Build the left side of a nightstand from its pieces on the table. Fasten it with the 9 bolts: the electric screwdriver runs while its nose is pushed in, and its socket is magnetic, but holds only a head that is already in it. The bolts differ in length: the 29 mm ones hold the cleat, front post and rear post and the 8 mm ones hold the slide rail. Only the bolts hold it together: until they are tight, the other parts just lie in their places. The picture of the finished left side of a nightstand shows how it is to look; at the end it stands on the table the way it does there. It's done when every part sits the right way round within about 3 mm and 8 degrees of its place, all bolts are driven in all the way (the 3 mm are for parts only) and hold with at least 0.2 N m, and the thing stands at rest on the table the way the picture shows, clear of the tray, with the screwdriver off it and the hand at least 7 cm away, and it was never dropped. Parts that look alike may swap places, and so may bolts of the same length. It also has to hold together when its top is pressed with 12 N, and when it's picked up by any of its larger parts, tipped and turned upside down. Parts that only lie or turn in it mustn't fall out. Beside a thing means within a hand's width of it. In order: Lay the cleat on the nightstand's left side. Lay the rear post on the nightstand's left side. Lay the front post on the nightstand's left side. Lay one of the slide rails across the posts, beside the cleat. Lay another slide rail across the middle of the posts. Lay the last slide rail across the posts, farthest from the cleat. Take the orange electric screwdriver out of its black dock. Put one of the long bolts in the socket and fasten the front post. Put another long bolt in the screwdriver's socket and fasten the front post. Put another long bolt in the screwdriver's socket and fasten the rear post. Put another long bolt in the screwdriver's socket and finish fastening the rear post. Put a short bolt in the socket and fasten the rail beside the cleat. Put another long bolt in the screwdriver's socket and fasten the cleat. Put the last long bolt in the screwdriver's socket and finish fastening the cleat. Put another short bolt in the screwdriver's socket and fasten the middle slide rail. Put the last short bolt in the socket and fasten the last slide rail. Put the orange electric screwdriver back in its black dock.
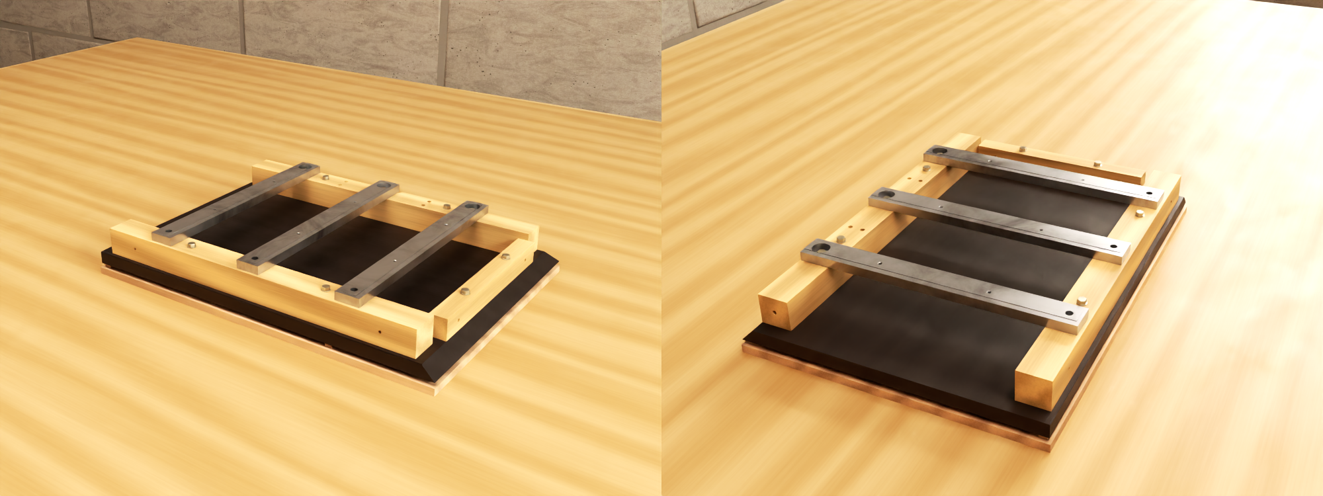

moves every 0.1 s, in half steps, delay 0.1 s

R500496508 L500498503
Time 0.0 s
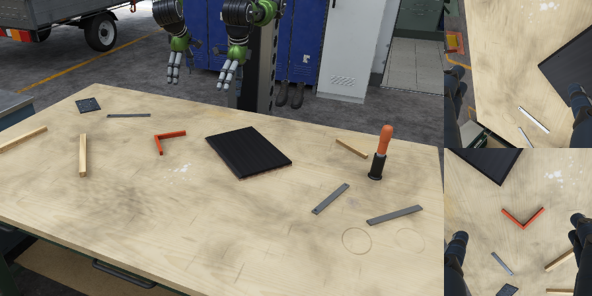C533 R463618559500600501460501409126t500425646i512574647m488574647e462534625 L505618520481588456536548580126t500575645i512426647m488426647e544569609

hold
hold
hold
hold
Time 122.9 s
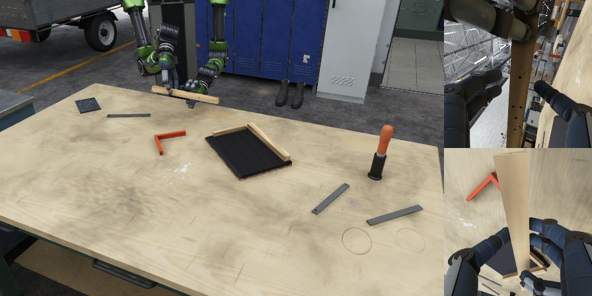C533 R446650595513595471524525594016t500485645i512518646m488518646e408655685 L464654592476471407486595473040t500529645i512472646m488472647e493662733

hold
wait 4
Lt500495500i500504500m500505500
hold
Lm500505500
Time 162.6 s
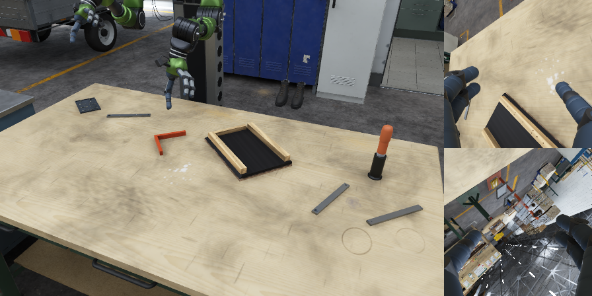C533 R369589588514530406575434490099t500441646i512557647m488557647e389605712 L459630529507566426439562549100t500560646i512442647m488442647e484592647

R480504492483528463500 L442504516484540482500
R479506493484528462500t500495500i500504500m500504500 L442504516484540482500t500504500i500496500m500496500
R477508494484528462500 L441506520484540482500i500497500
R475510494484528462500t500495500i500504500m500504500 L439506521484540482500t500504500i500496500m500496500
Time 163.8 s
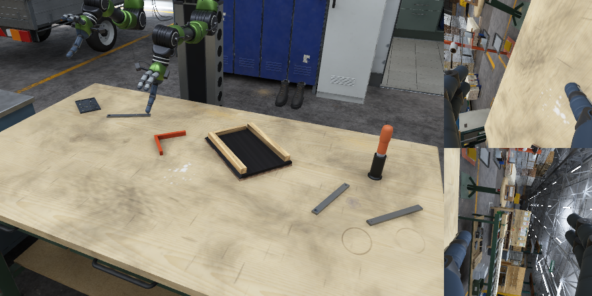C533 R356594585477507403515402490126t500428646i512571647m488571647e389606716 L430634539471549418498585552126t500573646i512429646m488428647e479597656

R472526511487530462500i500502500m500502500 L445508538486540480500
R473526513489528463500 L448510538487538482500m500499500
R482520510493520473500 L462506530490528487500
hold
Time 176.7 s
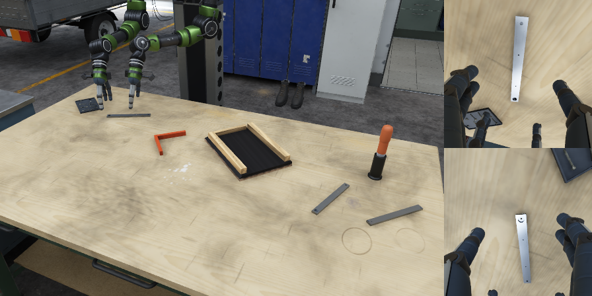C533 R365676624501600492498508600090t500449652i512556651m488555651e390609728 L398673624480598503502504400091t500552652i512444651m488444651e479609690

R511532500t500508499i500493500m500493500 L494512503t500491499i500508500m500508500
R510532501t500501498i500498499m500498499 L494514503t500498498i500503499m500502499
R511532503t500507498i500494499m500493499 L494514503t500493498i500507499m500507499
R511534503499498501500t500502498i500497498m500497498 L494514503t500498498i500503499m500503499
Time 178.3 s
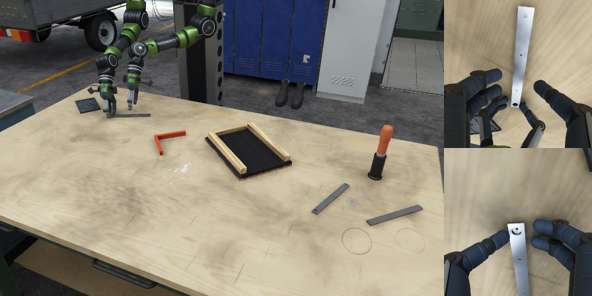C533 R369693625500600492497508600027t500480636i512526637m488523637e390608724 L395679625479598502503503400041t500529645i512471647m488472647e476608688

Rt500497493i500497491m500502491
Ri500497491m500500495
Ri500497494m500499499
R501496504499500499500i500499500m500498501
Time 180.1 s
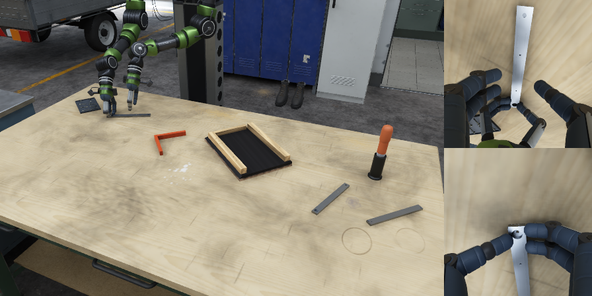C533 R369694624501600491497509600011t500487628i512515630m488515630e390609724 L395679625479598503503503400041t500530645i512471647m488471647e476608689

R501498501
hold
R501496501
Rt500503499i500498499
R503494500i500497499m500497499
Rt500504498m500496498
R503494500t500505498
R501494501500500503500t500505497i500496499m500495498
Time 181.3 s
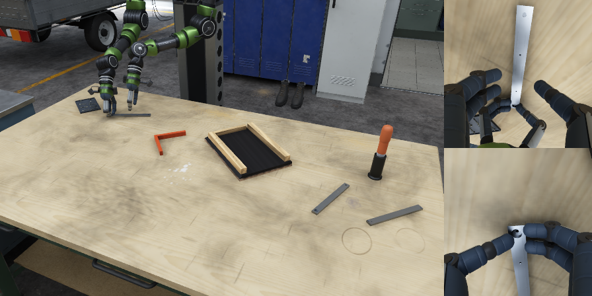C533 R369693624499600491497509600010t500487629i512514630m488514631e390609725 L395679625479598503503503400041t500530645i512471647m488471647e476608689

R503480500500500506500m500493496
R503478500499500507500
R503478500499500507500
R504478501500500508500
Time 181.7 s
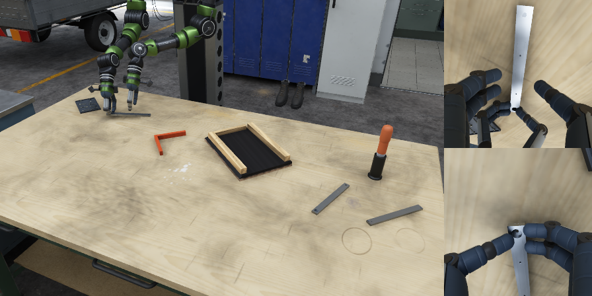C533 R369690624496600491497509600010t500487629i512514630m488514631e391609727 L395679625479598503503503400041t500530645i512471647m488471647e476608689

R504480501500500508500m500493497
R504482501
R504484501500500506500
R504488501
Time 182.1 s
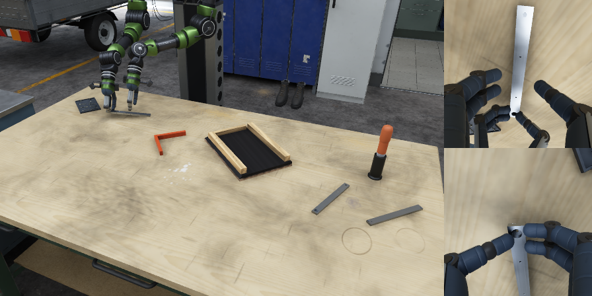C533 R369687624492599491496509600010t500487629i512514630m488514631e392610728 L395679625479598503503503400041t500530645i512471647m488471647e476608689

R504490501t500509495
R503494503500500503500i500494498
R501496501
Rm500493496
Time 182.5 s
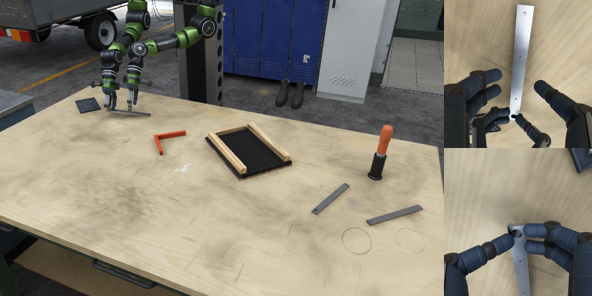C533 R370686624490599491496508600010t500487629i512514630m488514631e392610728 L395679625479598503503503400041t500530645i512471647m488471647e476608689

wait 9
Lt500499500i500501500m500501500
L501502501
L499506501t500498500i500502500m500502500
L497514503497500500500t500497499m500503499
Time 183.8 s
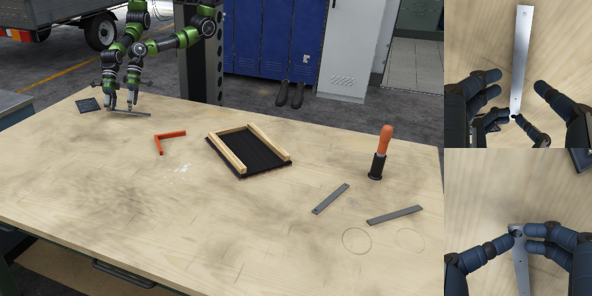C533 R370686624489599491496508600010t500487629i512515631m488515631e392610728 L395680625479598503503503400040t500529645i512472647m488471647e476608689

L493522504t500492498i500506499m500506499
L493530504494500500500t500499500i500501500m500501500
L492532503
L493532501
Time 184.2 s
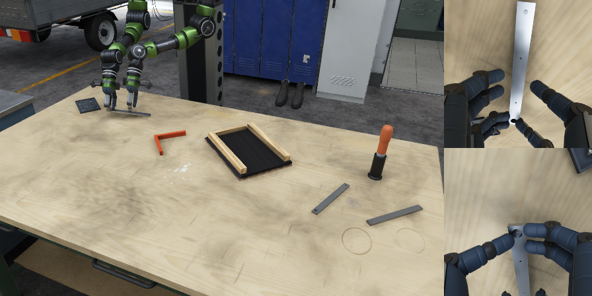C533 R370686624489599491496508600010t500487629i512515631m488515631e392610728 L394683625479598501503501400032t500524645i512475646m488475646e475608688

L493528501
L496522501t500501500
L499514501
L499508501
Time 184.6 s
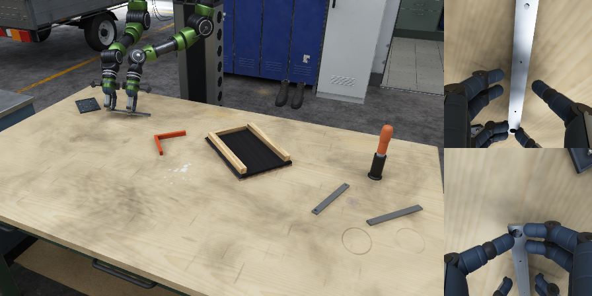C533 R370686624489599491496508600010t500487629i512515631m488515631e392610728 L393688625479598500503501400035t500527645i512474647m488474647e473607687

hold
hold
hold
hold
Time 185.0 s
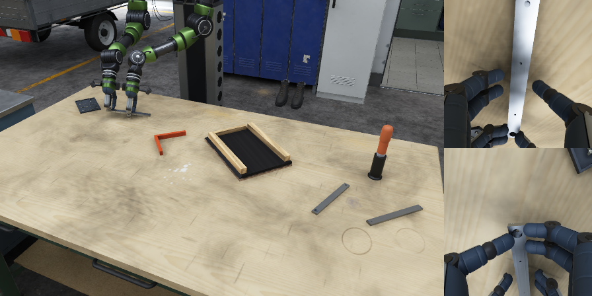C533 R370686624489599491496508600010t500487629i512515631m488515631e392610728 L392689625479598500503501400035t500527645i512474646m488475646e473607687

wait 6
Lm500501500
Ri500494498 Lt500497499i500503499m500503499
Rt500509494 Lt500494499i500505499m500505499
Lt500494499m500505499
Lt500495499i500504499
Lt500496499i500504499m500504499
hold
Lt500497500i500503500m500503500
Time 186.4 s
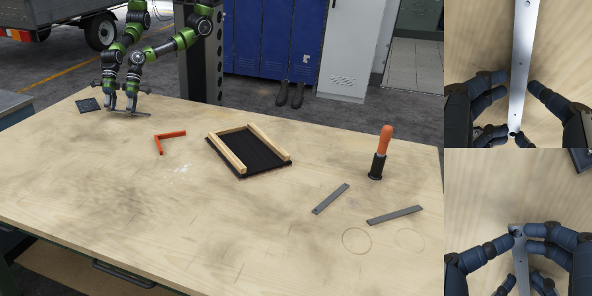C533 R370686624489599491496508600010t500487628i512515631m488515631e392610728 L392689625479598500503501400021t500519643i512481645m488481645e473607687

Lt500499500
Lt500498500i500502500m500502500
Lt500498500i500502500m500502500
Lt500497500i500502500m500502500
Li500502500m500502500
Li500502500m500503500
Lt500497499i500503500
Lt500496499
Lm500503499
Li500503499
hold
Lt500496499m500503499
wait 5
Rm500492495 Lt500495498i500504499m500504499
Rt500513491i500490495m500488493 Lt500488496i500509497m500509497
R501498501t500512492i500491496m500490494 Lt500481491i500515494m500515494
Rt500505497i500496499m500496498 Lt500480491i500516494m500516494
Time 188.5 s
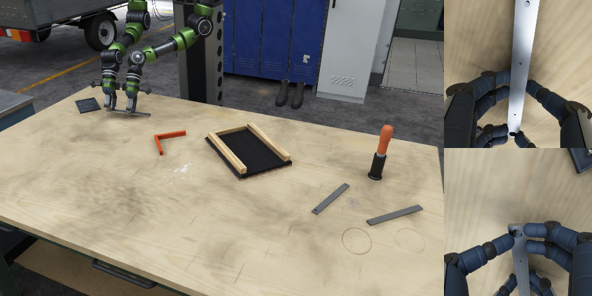C533 R370686624489599491496508600010t500487628i512515631m488515631e392610728 L392689625479598500503501400014t500516644i512484646m488484646e473607687

Rt500499500i500501500m500501500
Rt500498500i500502500m500502500
Rt500496500i500504500m500504500
Rt500495500i500505500m500505500
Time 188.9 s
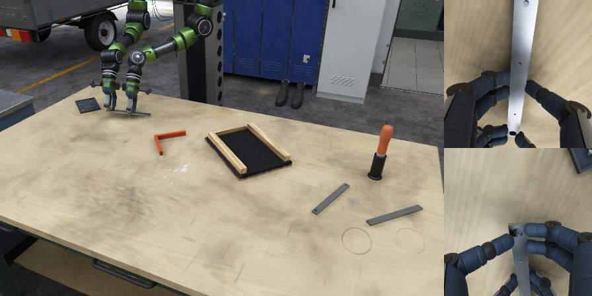C533 R370686624489599491496508600014t500486628i512516631m488516631e392610728 L392689625479598500503501400014t500516644i512485646m488484646e473607687

Rt500493501i500505500m500505500 Lm500516493
hold
Li500516493
Rm500500499
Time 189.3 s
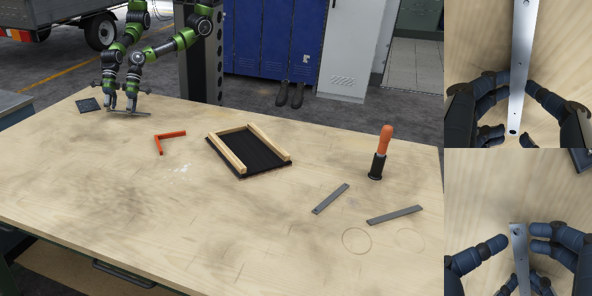C533 R370686624490599491496508600025t500479629i512521631m488521631e392610728 L392689625479598500503501400014t500516644i512485646m488484646e473607687

Rt500497500i500502499m500502499
R501494501t500496500i500503499m500503499
R503490503i500503500m500503500
R500478503 L501496501
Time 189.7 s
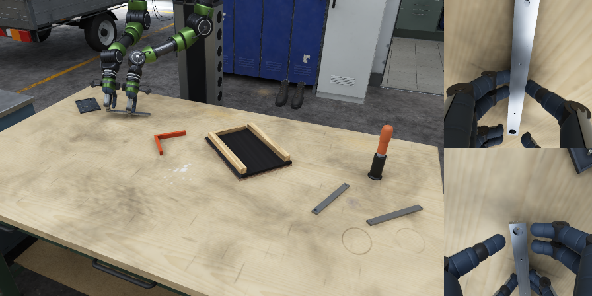C533 R370686624490599491496508600030t500476629i512523630m488523630e392610728 L392689625479598500503501400014t500516644i512485645m488485646e473607687

R497464503 L501494501
R493448504 L501490501
R492440506 L503488503
R492440509 L503486503
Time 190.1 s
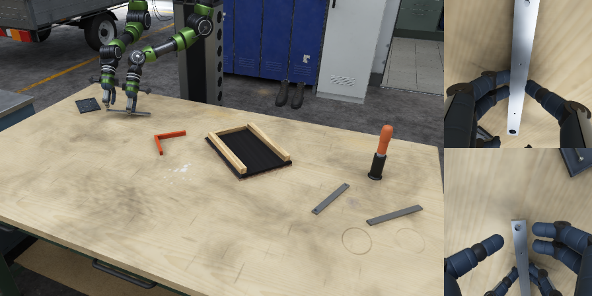C533 R369679624490599491496509600032t500475629i512524631m488524631e393610730 L392688625479598500503501400014t500516644i512485645m488485646e473607687

R493446507 L501482501
R494462506 L501484501
R497478503
hold
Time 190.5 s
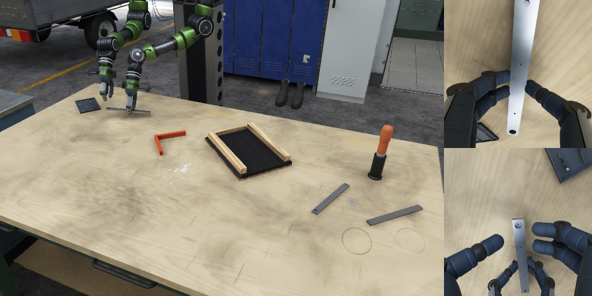C533 R368672625490599491496508600032t500475629i512524631m488524631e393610732 L392686625479598500503501400014t500516644i512485645m488485646e474607687

hold
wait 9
L501496501
L501490501t500482492
L501482501
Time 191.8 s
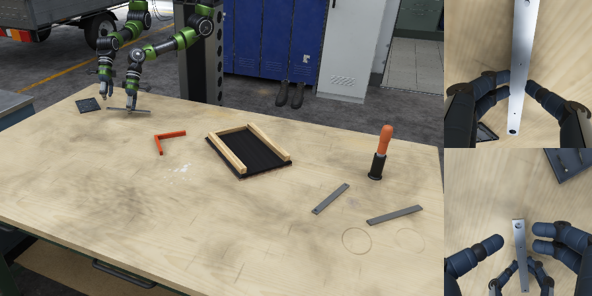C533 R367672625490599491496508600032t500475629i512524631m488524631e393610732 L392686625479598500503501400014t500516644i512485645m488485646e474607688

L501466501
L503454500
L507444499
L516442496499498499500
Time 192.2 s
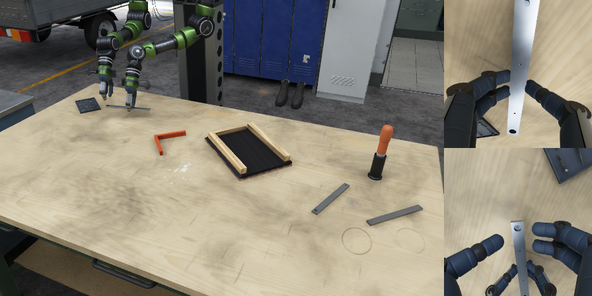C533 R367672625490599491496508600032t500475629i512524631m488524631e393610732 L392681625479598500503500400014t500516644i512485645m488485646e475608688

L532446487
L554454477501494499500m500517493
L580468464503492497500
L597480456503492497500
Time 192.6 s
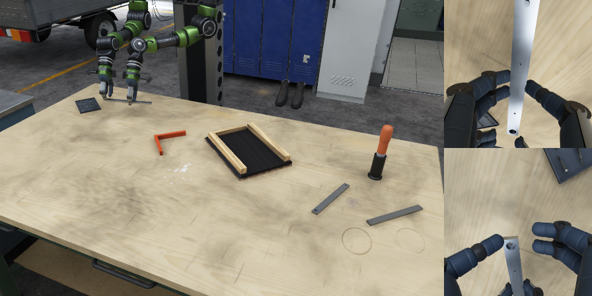C533 R367672625490599491496508600032t500475629i512524631m488524631e393610732 L398673622480598499505500400014t500516644i512485645m488485646e480609690

L612486450501490496500i500516493
L616490449500490497500
L620490447500490497500
L619490446501490496500
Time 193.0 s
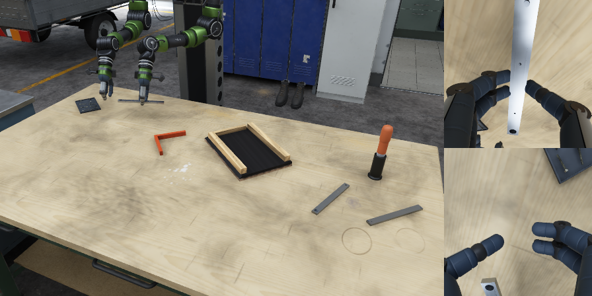C533 R368672625490599491496508600032t500475629i512524631m488524631e393610732 L415671614482598500510501401014t500516644i512485645m488485646e487611692

R501498501 L620492447501490496500
L619492446501490496500
L620494447501490496500
L620492447501490496500
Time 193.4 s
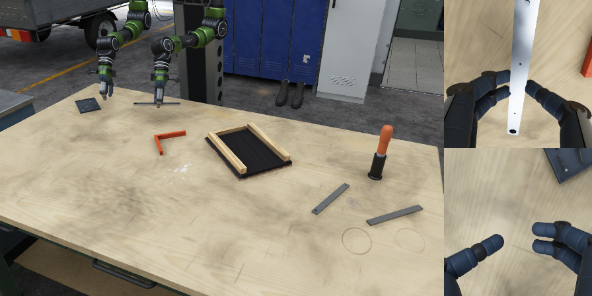C533 R368672625490599491496508600032t500475629i512524631m488524631e393610731 L434670605483599500515502401014t500516644i512485645m488485646e491611693

L619492449501488496500
L619490449500488497500
L619490449500488497500
L619490449501490496500
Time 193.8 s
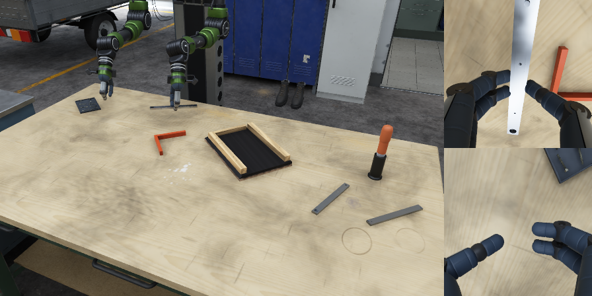C533 R368672625490599491496508600032t500475629i512524631m488524631e393610731 L453669597485599500521503402014t500516644i512485645m488485646e493611693

L617490447501490496500
L617490447501490496500
L617490447501490496500
L619490449500490494500
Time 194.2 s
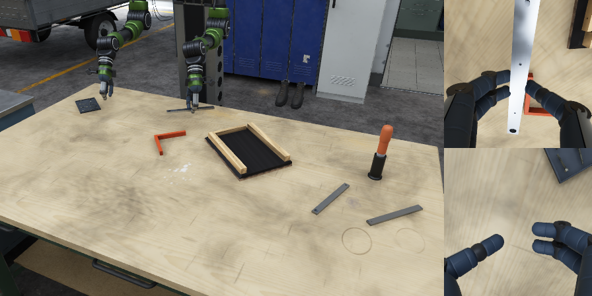C533 R368672625490599491496508600032t500475629i512524631m488524631e393610731 L472668588486599500527504404014t500516644i512485645m488485646e494611689

L619488449500490494500
L619488449501488496500
L619488449501488496500
L617488447501490496500
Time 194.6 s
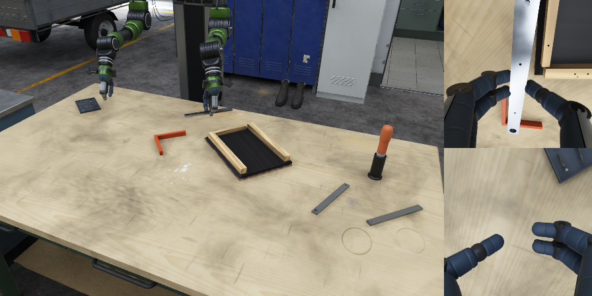C533 R368672625489599491496508600032t500475629i512524631m488524631e393610732 L491667579489599500533504406014t500516644i512485645m488485646e497609681

L617488447501490496500
L616488449501490496500
L610490451500490497500
L600490456500490497500
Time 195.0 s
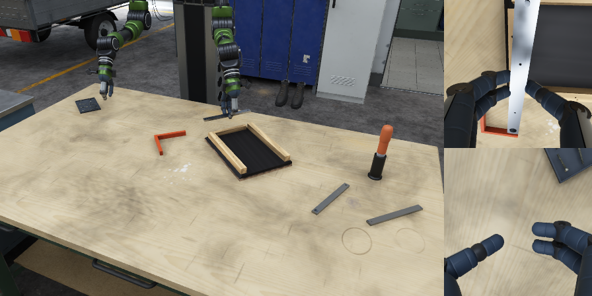C533 R368672625489599491496508600032t500475629i512524631m488524631e393610732 L509666571490600501538505408014t500516644i512485645m488485646e501606671

L580490464500492497500
L558492473
L534494486
hold
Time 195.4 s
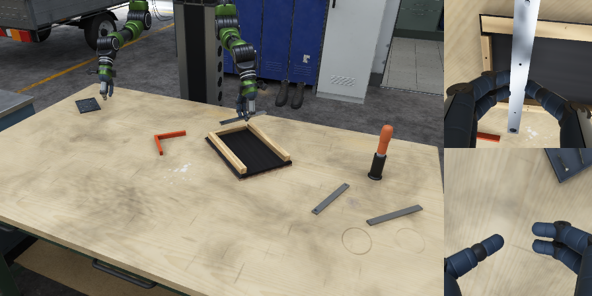C533 R368672625489599491496508600032t500475629i512524631m488524631e393610732 L522665565491600501542505409014t500516644i512485645m488485646e504604665

Lt500482493
L500496503499500499500
hold
Lt500482492
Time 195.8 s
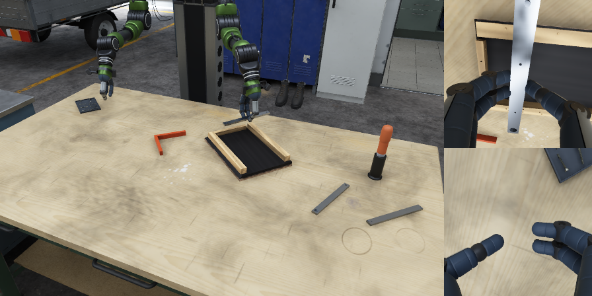C533 R368672625489599491496508600032t500475629i512524631m488524631e393610732 L523665564492600501542504409014t500516644i512485645m488485646e505603665

hold
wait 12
L497498503
L492504503
L483514506499500501500
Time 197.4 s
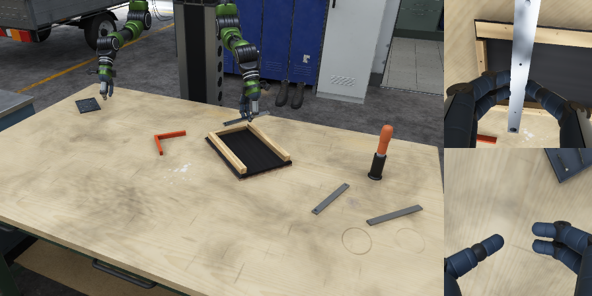C533 R368672625489599491496508600032t500475629i512524631m488524631e393610732 L523665564492600501542504409014t500516644i512485645m488485646e504604665

L469526509497498506500
L460536511496498507500i500516494
L456542513496498507500
L463544511
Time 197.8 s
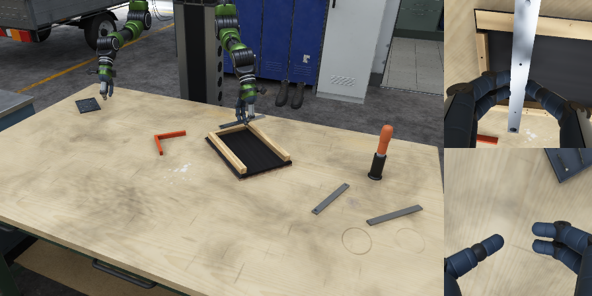C533 R368672625489599491496508600032t500475629i512524631m488524631e393610732 L518671565489599499542504410014t500516644i512485645m488485646e503604667

L473540510497500503500
L484536507497500503500
L492532506
L497526503
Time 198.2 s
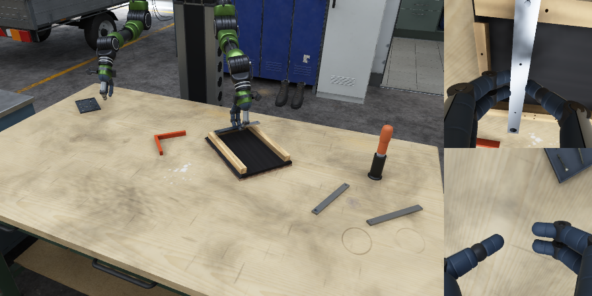C533 R368672625489599491496508600032t500475629i512524631m488524631e393610732 L514677566487599498542504410014t500516644i512485645m488485646e502605668

L497518503
L500510503
L500504503
hold
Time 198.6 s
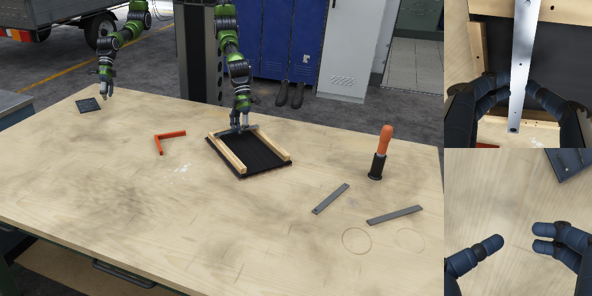C533 R368672625489599491496508600032t500475629i512524631m488524631e393610732 L514680566487599498543504410014t500516644i512485645m488485646e502605667

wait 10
L499498504
L499498504501500499500
L499500504
hold
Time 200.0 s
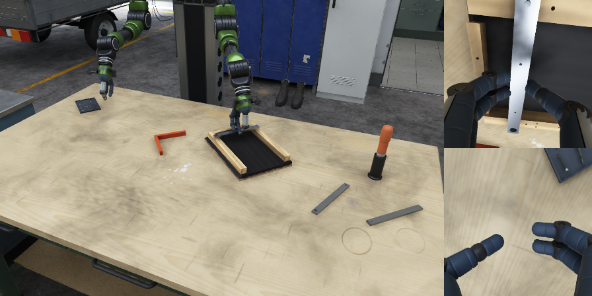C533 R368672625489599491496508600032t500475629i512524631m488524631e393610732 L514681566487599498543504410014t500516644i512485645m488485646e502605667

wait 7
L499498501t500486494i500513495m500513494
Lt500489496i500510496m500511496
L499500501t500491497i500509497m500509497
L500502503t500492497i500507497m500508497
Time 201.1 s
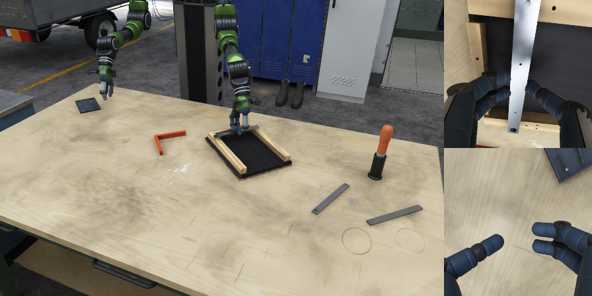C533 R368672625489599491496508600032t500475629i512524631m488524631e393610732 L514681566488599499543504410014t500517644i512485645m488485646e502604667

Lt500493498i500506498m500507497
L500500503t500494498m500506498
hold
L500500503t500496498i500503499m500502500
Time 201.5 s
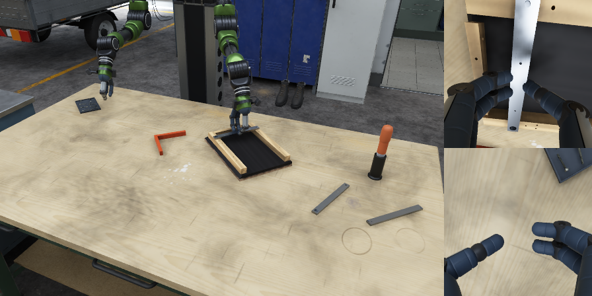C533 R368672625489599491496508600032t500475629i512524631m488524631e393610732 L514681566488599498543504410009t500514644i512487645m488488644e502604666

hold
Li500502500
Lt500495499
Li500503499
Lt500496499
Li500504499m500503499
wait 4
Lt500497500i500502500m500502500
Lt500499500i500501500m500501500
Lt500501500i500499500m500499500
Lt500503500i500497500m500497500
Lt500504500i500496500m500496500
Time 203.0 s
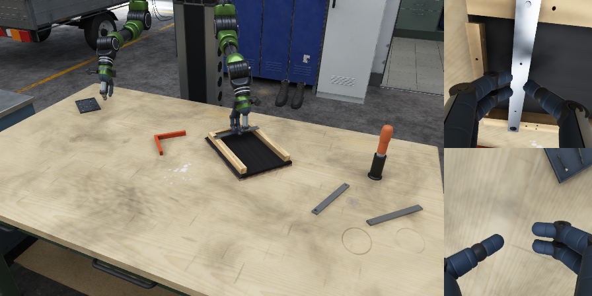C533 R368672625489599491496508600032t500475629i512524631m488524631e393610732 L514681566488599499543504410013t500516644i512486646m488486645e502604666

Lt500507500i500492500m500493500
L499496501499500499500t500507501i500492501m500492501
hold
Lt500504501m500495501
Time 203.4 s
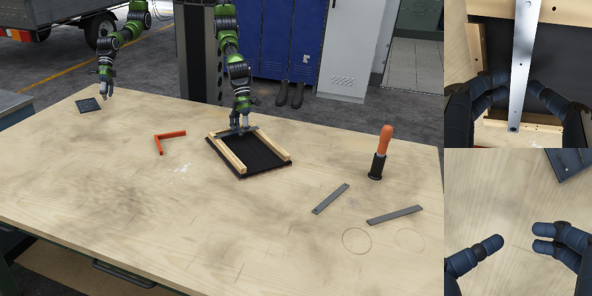C533 R368672625489599491496508600032t500475629i512524631m488524631e393610732 L514681566488599498543504410027t500523645i512478646m488479646e502604667

Li500498500
Lt500504500i500496500m500495500
L500496503i500496500
L500488503t500506500i500494500m500494500
L499470504i500495500
